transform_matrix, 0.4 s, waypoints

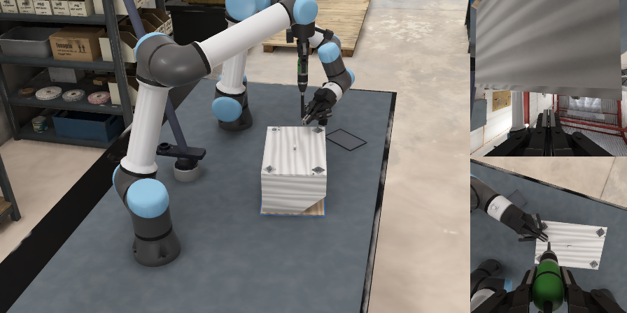R 412 105 425, 0 0 -100, 28 -96 0, 35. L 425 134 207, -34 -92 -19, 94 -35 1, 2. Camera 736 -1582 1143, -28 80 -53, 95 29 -6
right matrix: 0.960 0.278 0.001 0.412 0.278 -0.960 0.000 0.105 0.001 0.000 -1.000 0.425; gripper: 0.035
left matrix: 0.071 0.937 -0.343 0.425 0.172 -0.350 -0.921 0.134 -0.982 0.007 -0.186 0.207; gripper: 0.002

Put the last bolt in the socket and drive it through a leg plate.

right matrix: 0.961 0.275 0.002 0.417 0.275 -0.961 0.000 0.114 0.002 0.000 -1.000 0.417; gripper: 0.025
left matrix: 0.071 0.937 -0.343 0.424 0.172 -0.350 -0.921 0.133 -0.983 0.007 -0.186 0.207; gripper: 0.000
